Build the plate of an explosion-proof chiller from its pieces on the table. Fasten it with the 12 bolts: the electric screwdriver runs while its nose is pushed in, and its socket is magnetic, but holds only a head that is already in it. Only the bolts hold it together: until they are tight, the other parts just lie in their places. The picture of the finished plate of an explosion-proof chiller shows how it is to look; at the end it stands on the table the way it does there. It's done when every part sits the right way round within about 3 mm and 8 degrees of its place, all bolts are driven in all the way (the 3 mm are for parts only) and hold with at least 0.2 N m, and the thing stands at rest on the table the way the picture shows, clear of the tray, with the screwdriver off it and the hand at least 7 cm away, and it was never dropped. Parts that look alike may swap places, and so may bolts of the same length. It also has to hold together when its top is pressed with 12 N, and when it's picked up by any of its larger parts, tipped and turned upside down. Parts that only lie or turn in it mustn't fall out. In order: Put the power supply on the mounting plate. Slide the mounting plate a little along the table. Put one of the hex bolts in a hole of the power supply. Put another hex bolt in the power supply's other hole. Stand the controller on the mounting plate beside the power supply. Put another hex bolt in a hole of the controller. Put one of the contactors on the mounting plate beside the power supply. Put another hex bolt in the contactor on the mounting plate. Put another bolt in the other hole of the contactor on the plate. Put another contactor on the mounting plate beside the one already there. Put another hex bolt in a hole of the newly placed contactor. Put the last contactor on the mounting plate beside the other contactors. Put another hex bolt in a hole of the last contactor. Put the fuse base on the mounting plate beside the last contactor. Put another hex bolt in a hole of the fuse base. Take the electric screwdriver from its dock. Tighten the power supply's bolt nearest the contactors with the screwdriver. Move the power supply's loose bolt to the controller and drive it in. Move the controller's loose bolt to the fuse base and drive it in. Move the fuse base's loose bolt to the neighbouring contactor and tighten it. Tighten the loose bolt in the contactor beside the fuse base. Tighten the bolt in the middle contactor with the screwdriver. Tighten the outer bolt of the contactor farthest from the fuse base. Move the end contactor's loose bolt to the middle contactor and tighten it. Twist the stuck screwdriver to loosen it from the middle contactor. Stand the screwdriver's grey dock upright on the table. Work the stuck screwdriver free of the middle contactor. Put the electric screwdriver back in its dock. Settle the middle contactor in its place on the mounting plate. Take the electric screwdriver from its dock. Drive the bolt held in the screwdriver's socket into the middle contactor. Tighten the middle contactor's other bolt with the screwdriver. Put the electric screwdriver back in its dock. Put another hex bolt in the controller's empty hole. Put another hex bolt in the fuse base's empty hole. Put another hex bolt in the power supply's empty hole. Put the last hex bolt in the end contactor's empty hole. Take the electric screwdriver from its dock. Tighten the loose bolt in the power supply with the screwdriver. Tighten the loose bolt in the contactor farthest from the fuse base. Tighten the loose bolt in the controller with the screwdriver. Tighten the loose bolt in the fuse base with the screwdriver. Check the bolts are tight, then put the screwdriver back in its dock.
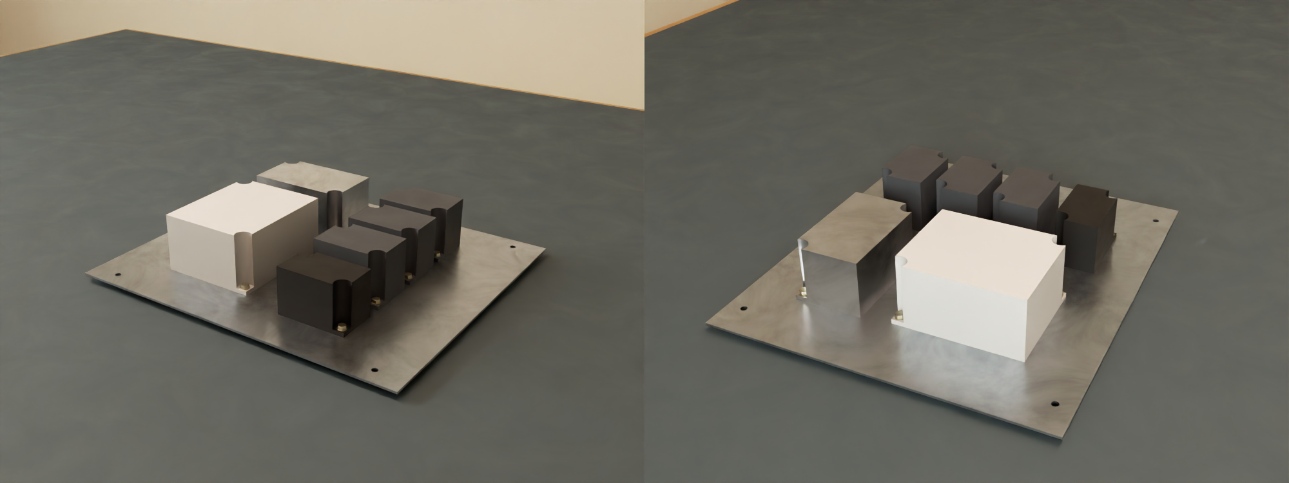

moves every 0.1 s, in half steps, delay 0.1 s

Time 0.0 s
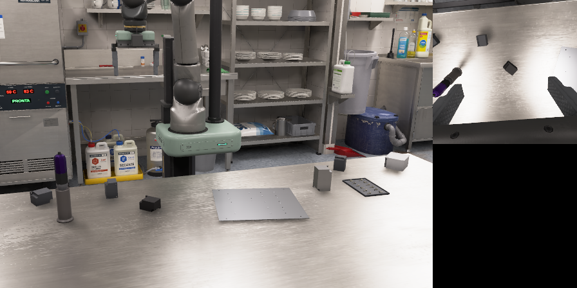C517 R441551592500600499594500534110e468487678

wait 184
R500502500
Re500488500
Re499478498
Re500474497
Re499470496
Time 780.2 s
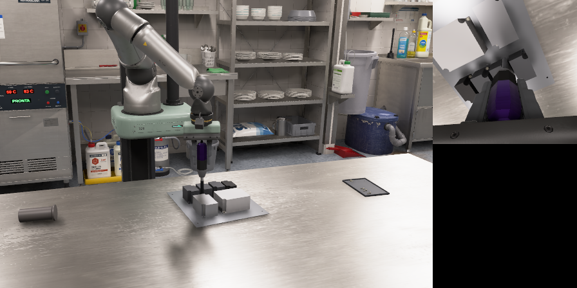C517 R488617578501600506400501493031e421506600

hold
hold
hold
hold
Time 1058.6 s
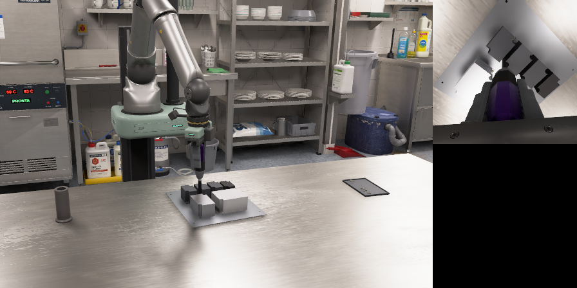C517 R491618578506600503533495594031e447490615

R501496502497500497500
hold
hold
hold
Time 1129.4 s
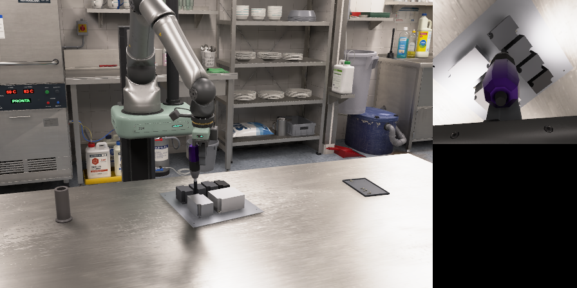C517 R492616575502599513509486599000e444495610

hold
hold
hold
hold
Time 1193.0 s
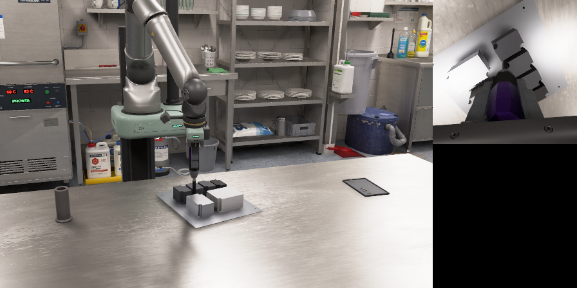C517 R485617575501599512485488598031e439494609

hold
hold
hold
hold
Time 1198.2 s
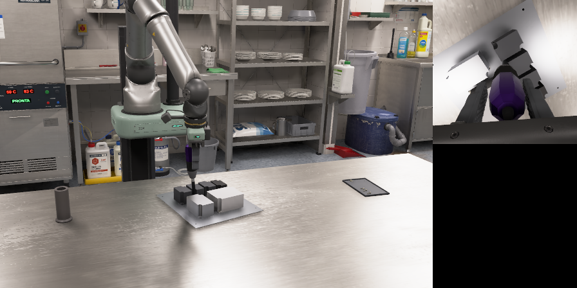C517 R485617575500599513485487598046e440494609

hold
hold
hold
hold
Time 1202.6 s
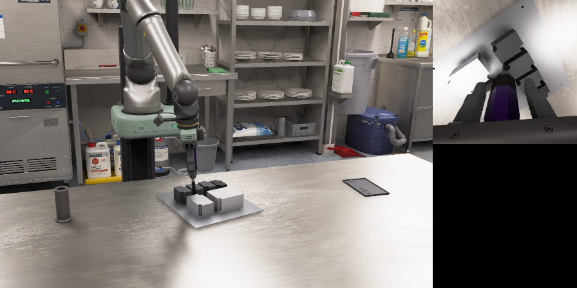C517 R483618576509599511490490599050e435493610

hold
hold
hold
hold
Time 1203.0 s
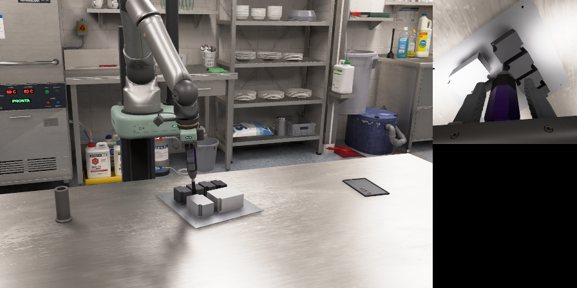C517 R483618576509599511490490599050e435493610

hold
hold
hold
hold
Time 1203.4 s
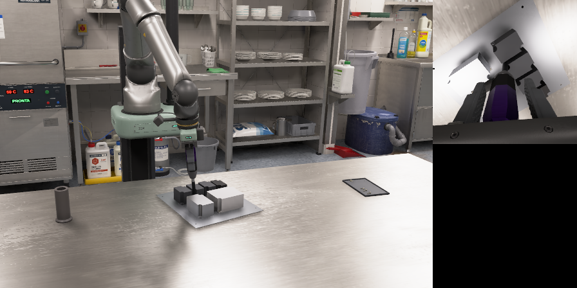C517 R483618576509599511490490599050e435493610

hold
hold
hold
hold
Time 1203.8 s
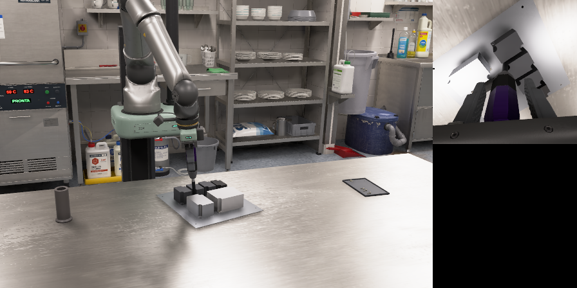C517 R483618576509599511490490599050e435493610

hold
hold
hold
hold
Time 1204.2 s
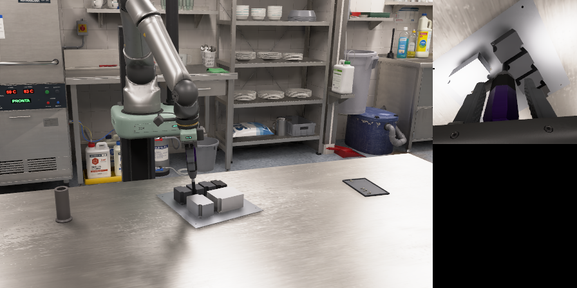C517 R483618576509599511490490599050e435493610

hold
hold
hold
hold
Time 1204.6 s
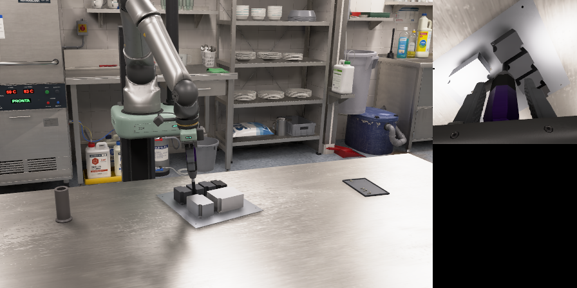C517 R483618576509599511490490599050e435493610

hold
hold
hold
hold
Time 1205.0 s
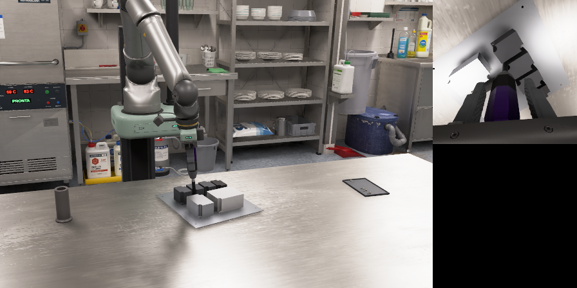C517 R483618576509599511490490599050e435493610

hold
hold
hold
hold
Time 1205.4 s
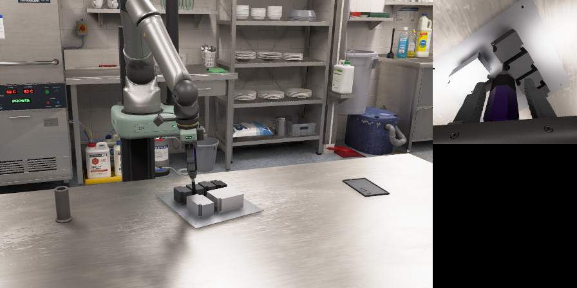C517 R483618576509599511490490599050e435493610

hold
hold
hold
hold
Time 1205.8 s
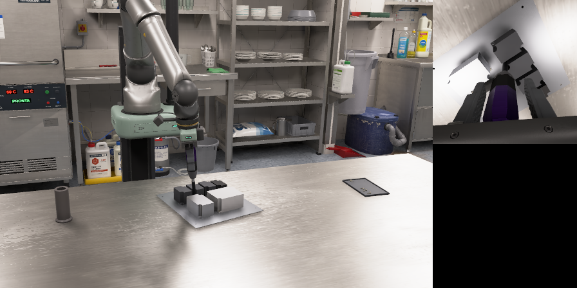C517 R483618576509599511490490599050e435493610

hold
hold
hold
hold
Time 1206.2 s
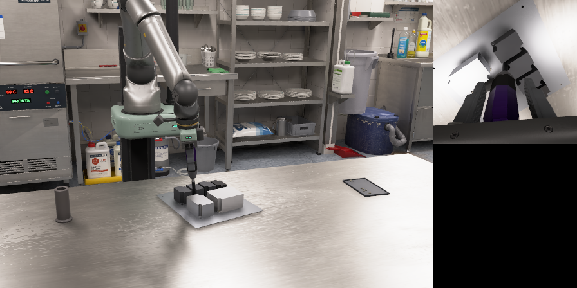C517 R483618576509599511490490599050e435493610

hold
hold
R502500499
R502500499501498502500
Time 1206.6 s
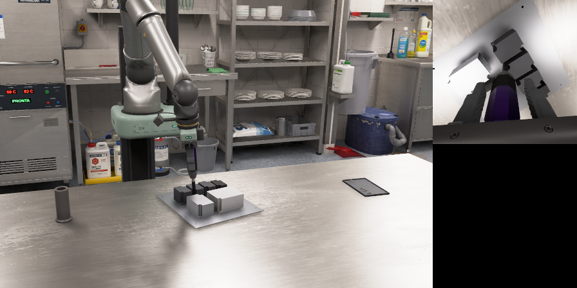C517 R483618576509599511490490599050e435493610

R502500499
R500500497501498502500
R500500497
hold
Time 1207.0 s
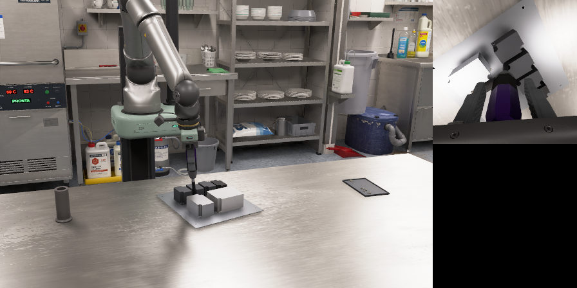C517 R483618575508599512489489599050e435494609

hold
hold
hold
hold
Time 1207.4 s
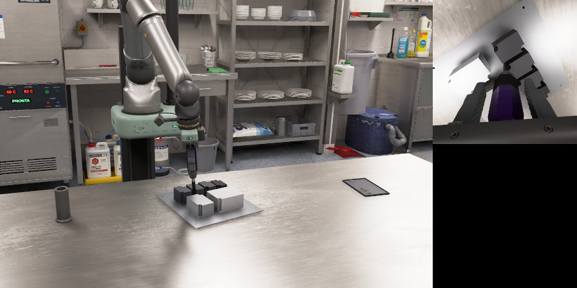C517 R483618575507599512489489599050e435494609

R501500502500500500460
R500500500500500500460
R500500500500500500462
hold
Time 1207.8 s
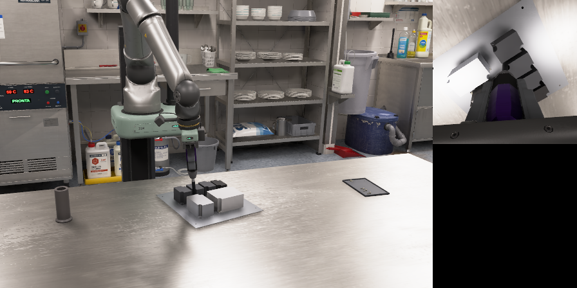C517 R483618575507599513489488599031e435494609

hold
hold
hold
hold
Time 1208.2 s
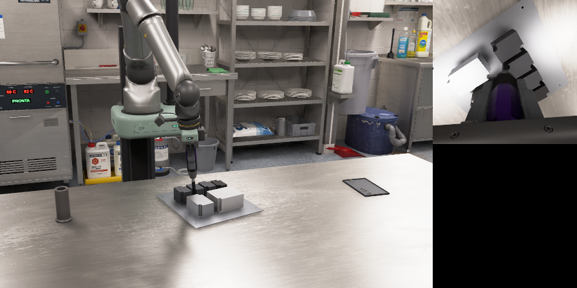C517 R483618575507599513489488599031e435494609

hold
hold
hold
hold
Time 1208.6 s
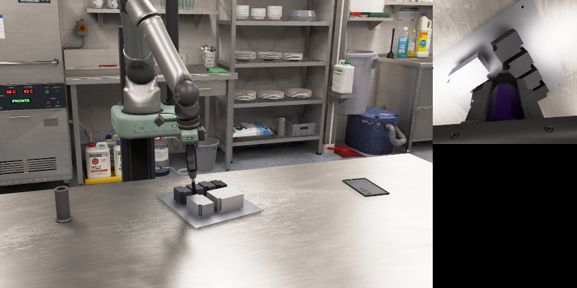C517 R483618575508599513489488599030e435494609

R499498498
R499496498
R499494498
R499492498
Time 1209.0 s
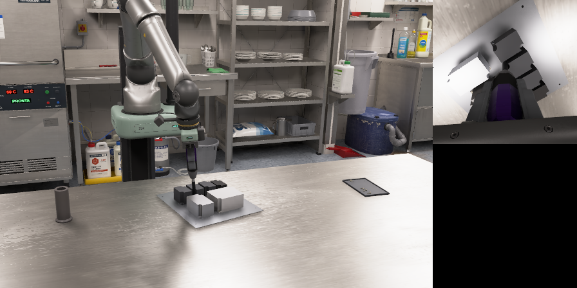C517 R483618575508599513489488599030e435494609

R499490498
R499488498
hold
hold
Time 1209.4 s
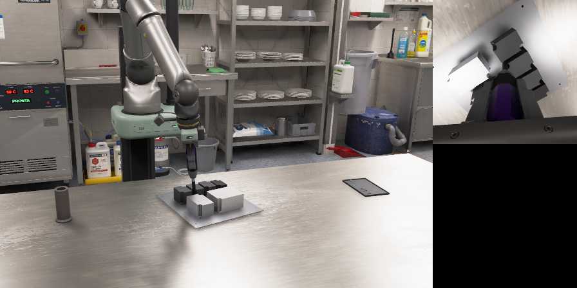C517 R483618576508599512489489599031e435493609

R497488497
hold
hold
hold
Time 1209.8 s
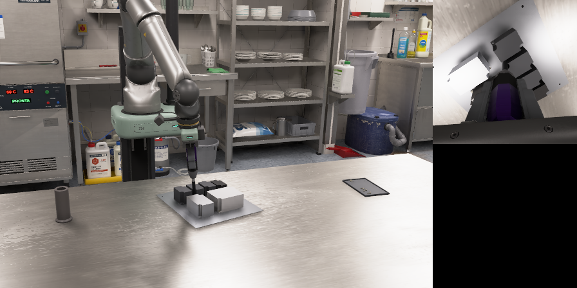C517 R483618576508599512489489599031e435493610

hold
hold
hold
hold
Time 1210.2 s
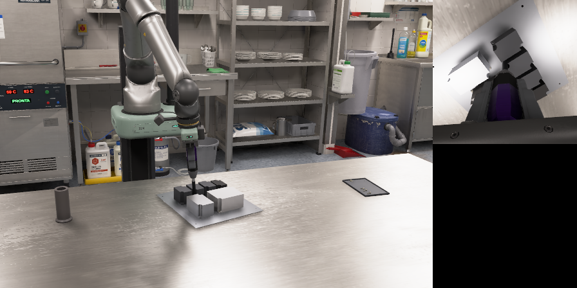C517 R483617576508599512489489599031e435493609

hold
R499494498
R497492497
hold
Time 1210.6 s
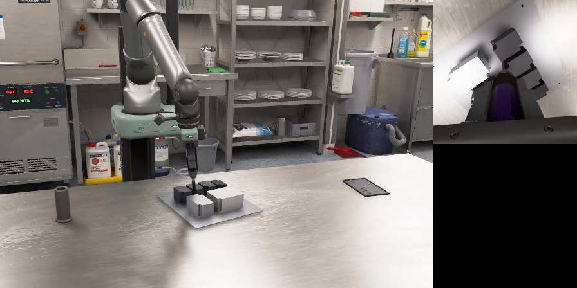C517 R483617575509599513489488599030e435493609

hold
hold
hold
hold
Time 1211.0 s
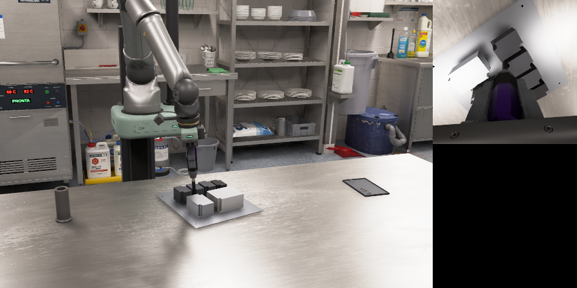C517 R483617576509599512489489599030e435493610

hold
hold
hold
hold
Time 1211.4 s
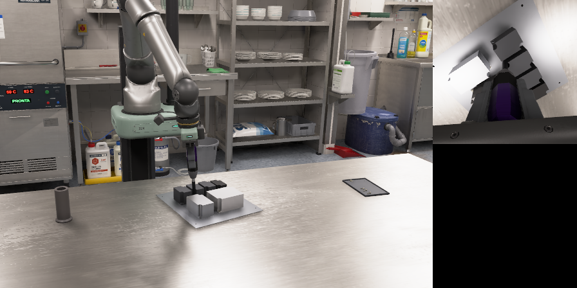C517 R484617576509599512489489599031e434493609

hold
hold
hold
hold
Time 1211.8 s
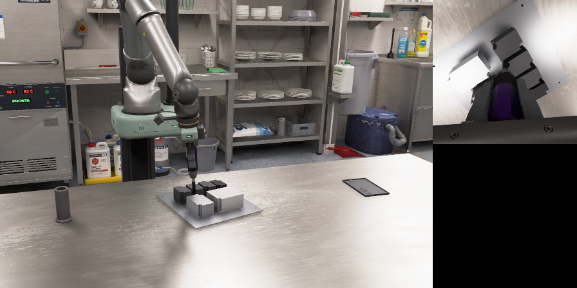C517 R484617575509599512489489599031e434493610

hold
hold
hold
hold
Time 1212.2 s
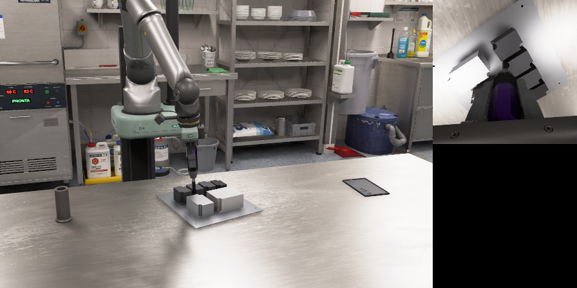C517 R483617576509599512489489599031e435493610

hold
hold
hold
R497494500
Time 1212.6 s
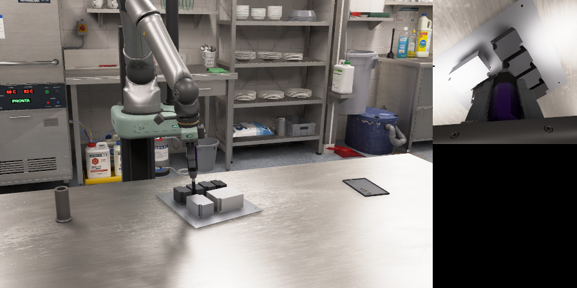C517 R483616575509599512489489599030e434493610

R499494498
hold
hold
hold
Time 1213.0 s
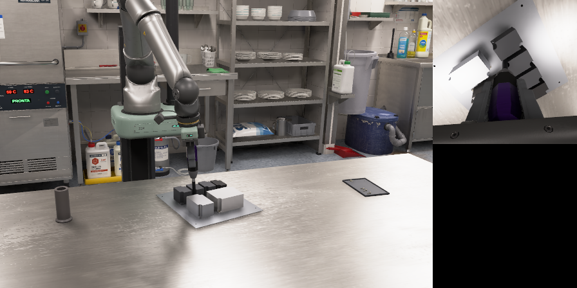C517 R484616576509599512489489599031e435493610

hold
hold
hold
hold
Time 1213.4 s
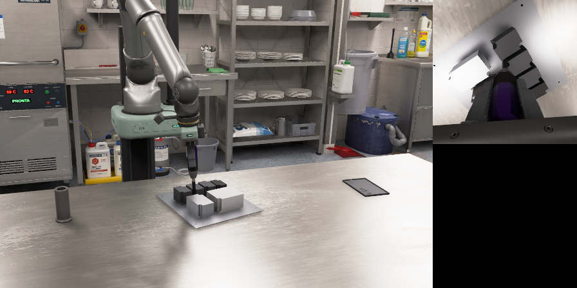C517 R484616575509599512489489599030e434493610

hold
hold
hold
R497496497
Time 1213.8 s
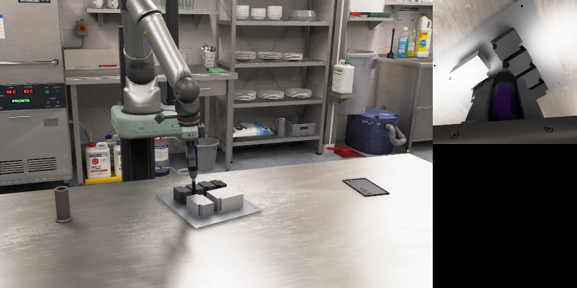C517 R483616575509599513489488599030e434493610

R500494500
hold
hold
hold
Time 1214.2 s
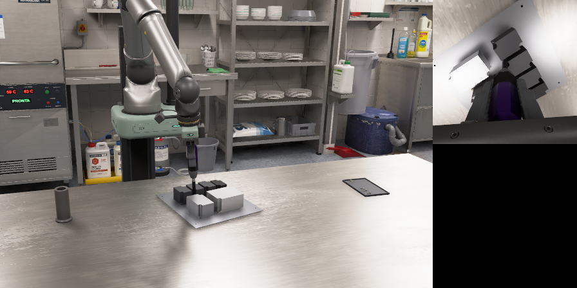C517 R484616575508599512489489599030e435492610

R499498498
R498496501
R499496498
hold
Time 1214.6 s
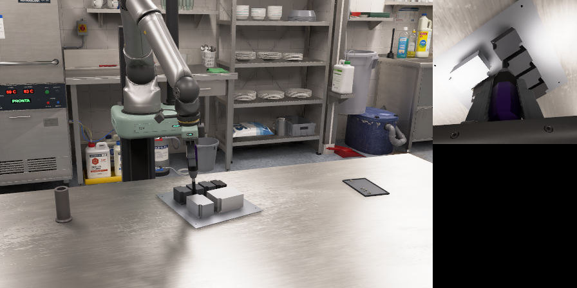C517 R483616575508599512489489599031e435492610

hold
hold
hold
hold
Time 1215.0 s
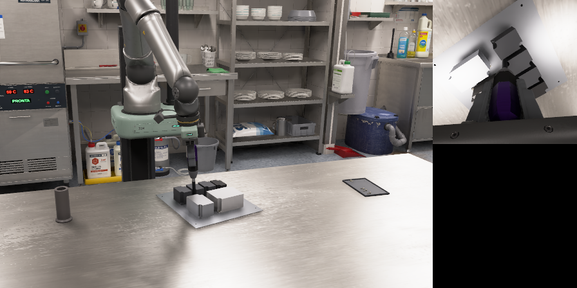C517 R484616575509599512489489599031e434492610

hold
hold
hold
hold
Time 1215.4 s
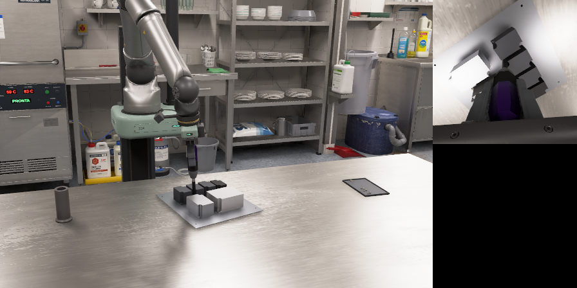C517 R484615575509599512489489599030e434492610

hold
R497496500
hold
R497496497
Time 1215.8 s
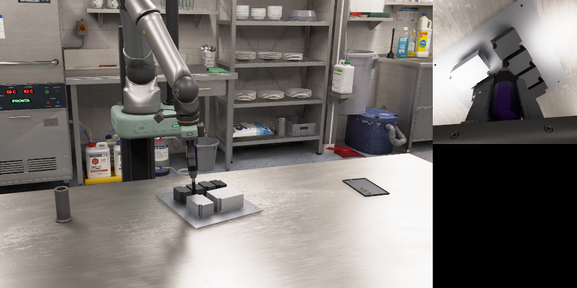C517 R483615575509599512489489599031e434492611

hold
hold
R499496498
hold
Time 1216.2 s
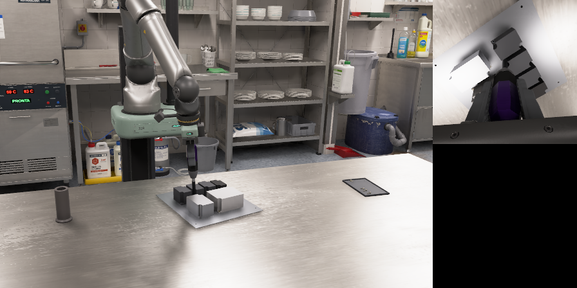C517 R483615575508599512489489599031e435492611

hold
hold
hold
hold
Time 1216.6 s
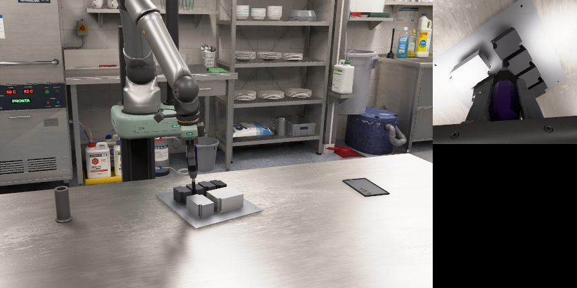C517 R483615575508599512489489599031e434492611

hold
hold
R500496500
R499494498
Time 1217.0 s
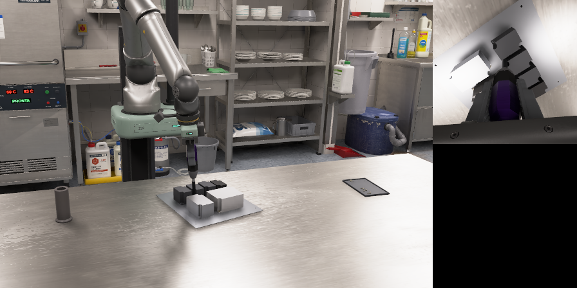C517 R483615575509599512489489599031e434492611

hold
hold
R499496498
hold
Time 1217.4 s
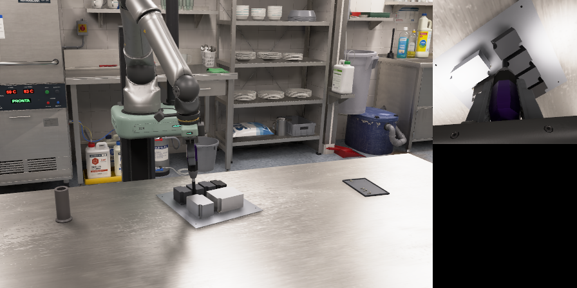C517 R483615575508599512489489599031e434492611

hold
hold
hold
hold
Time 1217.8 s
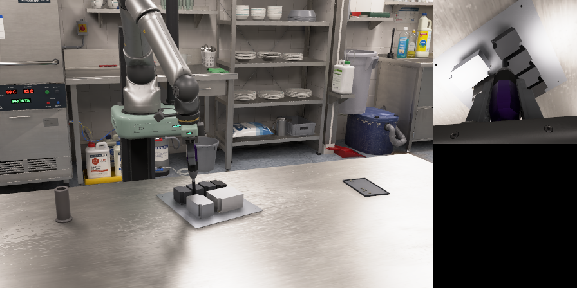C517 R483615575509599512489489599031e434492611

R500498500
hold
R499496498
R499494498
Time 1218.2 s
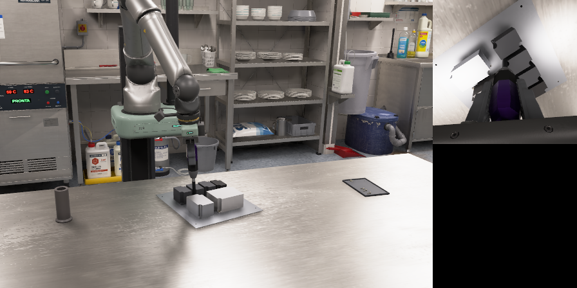C517 R483614575508599512489489599030e434492611

hold
hold
hold
hold
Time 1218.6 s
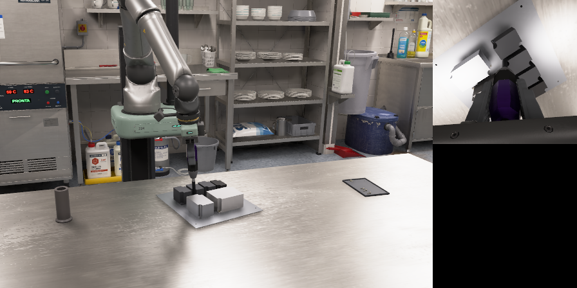C517 R483614575508599512489489599031e434492611

hold
hold
hold
hold
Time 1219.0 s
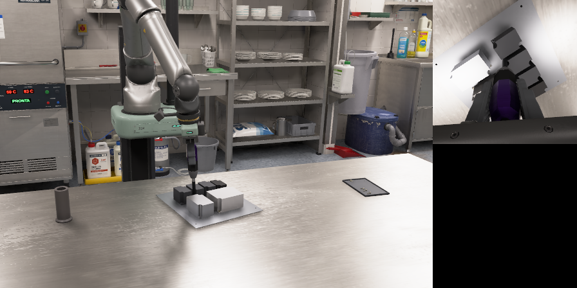C517 R483614575509599512489489599031e434491611

hold
hold
hold
hold
